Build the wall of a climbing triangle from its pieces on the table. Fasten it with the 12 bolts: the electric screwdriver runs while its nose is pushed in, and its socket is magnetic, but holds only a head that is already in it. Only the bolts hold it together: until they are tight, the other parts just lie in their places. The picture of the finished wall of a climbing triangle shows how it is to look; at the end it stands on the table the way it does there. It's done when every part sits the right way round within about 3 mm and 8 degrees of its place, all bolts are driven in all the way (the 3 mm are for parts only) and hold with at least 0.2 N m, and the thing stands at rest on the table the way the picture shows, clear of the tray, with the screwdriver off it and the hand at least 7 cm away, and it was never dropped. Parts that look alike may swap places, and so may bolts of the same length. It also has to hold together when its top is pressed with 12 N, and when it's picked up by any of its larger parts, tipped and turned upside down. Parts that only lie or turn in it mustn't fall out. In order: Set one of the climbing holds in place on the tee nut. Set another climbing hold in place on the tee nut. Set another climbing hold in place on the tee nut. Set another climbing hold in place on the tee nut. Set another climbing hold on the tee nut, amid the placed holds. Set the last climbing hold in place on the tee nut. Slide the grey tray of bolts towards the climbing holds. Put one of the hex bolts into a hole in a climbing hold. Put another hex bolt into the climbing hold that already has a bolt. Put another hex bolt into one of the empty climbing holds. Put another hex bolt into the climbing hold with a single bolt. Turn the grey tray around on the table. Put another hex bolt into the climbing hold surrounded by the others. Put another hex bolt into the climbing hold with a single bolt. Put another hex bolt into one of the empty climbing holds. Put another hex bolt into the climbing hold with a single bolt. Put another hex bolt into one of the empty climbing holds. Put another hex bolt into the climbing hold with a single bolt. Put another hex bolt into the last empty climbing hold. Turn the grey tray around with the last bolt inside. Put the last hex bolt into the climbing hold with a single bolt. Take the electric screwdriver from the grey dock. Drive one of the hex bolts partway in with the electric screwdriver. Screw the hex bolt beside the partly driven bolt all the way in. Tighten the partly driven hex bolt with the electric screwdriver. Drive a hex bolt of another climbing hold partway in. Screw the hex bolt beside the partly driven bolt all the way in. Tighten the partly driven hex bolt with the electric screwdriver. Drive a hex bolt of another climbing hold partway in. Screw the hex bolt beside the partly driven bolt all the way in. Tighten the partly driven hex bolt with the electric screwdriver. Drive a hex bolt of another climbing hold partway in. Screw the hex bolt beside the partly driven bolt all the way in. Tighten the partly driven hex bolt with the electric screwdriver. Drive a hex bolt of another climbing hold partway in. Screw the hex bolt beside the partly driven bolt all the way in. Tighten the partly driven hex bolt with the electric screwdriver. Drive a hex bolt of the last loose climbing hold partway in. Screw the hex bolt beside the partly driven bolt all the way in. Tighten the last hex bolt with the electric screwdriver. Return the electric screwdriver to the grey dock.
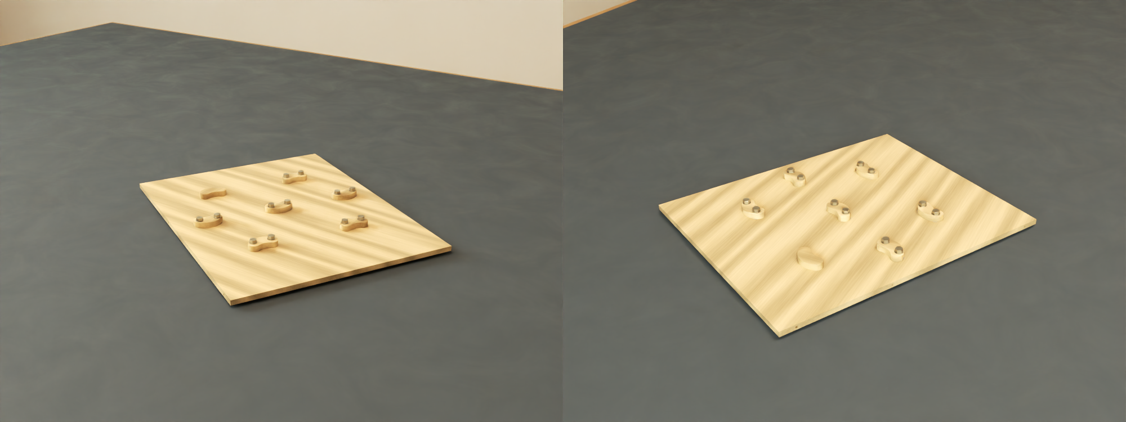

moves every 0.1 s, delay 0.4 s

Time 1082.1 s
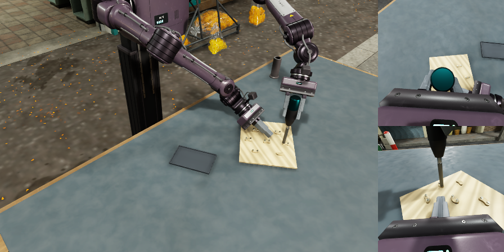C540 R577692464569547445438500422000e478603471 L585660451480582446406500535035e571583558

hold
hold
hold
hold
hold
hold
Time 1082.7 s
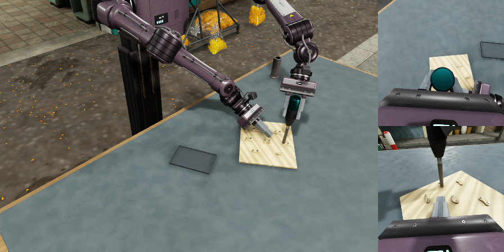C540 R577692464569547445438500422000e479603471 L585660451480582446406500535035e571583558

hold
hold
hold
hold
hold
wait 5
